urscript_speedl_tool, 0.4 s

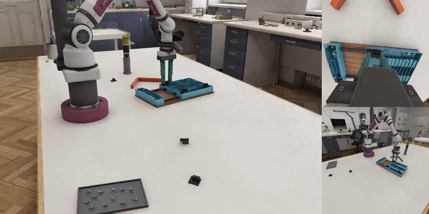R 26 376 1247, 0 100 0, 82 0 58, 27. Camera 1186, 0 38 93, 100 0 0

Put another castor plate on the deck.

speedl(in_tool([0.024, -0.011, -0.043, 0.00, 0.00, 0.15]), a=5)
rq_move(153)
